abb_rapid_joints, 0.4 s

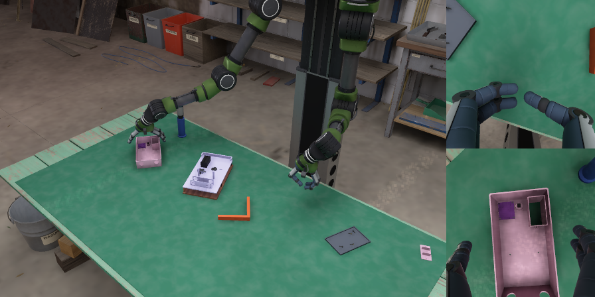R joints 28 26 52 -32 -44 -161, 554 -573 79, -21 -27 -94, -79 61 0, 126, tips 0 -87 138, 12 87 138, -12 86 139. L joints 20 -10 109 41 -96 96, 404 259 133, 0 -1 -100, 34 -94 1, 8, tips 0 13 130, 12 -12 131, -12 -12 131. Torso joints 735. Base. Camera 1633 964 1231, -61 -57 -55, -68 73 -1
T_ROB_R: MoveAbsJ [28.2,25.8,52.4,-32.3,-43.6,-160.8], vmax, fine, tool0;
T_ROB_R: g_MoveTo 126.1;
T_ROB_R: Set_thumb [0.0,-86.8,138.3];
T_ROB_R: Set_index [11.5,86.7,138.4];
T_ROB_R: Set_middle [-11.5,86.1,138.9];
T_ROB_L: MoveAbsJ [19.7,-10.0,108.8,40.8,-96.4,95.7], vmax, fine, tool0;
T_ROB_L: g_MoveTo 8.3;
T_ROB_L: Set_thumb [0.0,13.5,129.7];
T_ROB_L: Set_index [11.5,-12.3,130.8];
T_ROB_L: Set_middle [-11.5,-11.7,130.7];
Set_torso [735.1];
Set_base [0.0,0.0,0.0];

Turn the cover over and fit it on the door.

T_ROB_R: MoveAbsJ [29.8,28.9,40.1,-38.0,-35.0,-154.3], vmax, fine, tool0;
T_ROB_R: Set_thumb [0.0,-70.1,145.8];
T_ROB_R: Set_index [11.5,74.4,144.3];
T_ROB_R: Set_middle [-11.5,74.2,144.9];
T_ROB_L: Set_thumb [0.0,13.3,129.7];
T_ROB_L: Set_index [11.5,-12.8,131.0];
T_ROB_L: Set_middle [-11.5,-11.3,130.6];
Set_base [0.1,-0.1,0.0];
